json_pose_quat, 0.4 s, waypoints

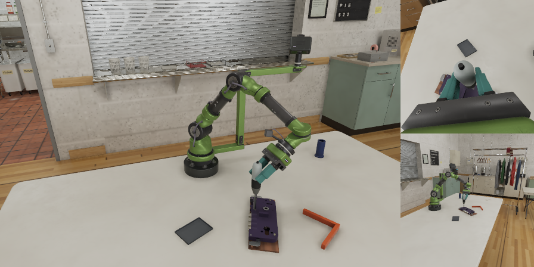R 396 86 181, 1 -76 -65, -100 0 -1, 37. Camera 1160 -344 725, -88 26 -40, 29 96 -2
{"arm": {"position": [0.396, 0.086, 0.181], "rotation": [0.292, 0.642, -0.643, 0.298], "gripper": 0.037}}

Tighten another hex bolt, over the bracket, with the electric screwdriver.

{"arm": {"position": [0.396, 0.086, 0.178], "gripper": 0.027}}
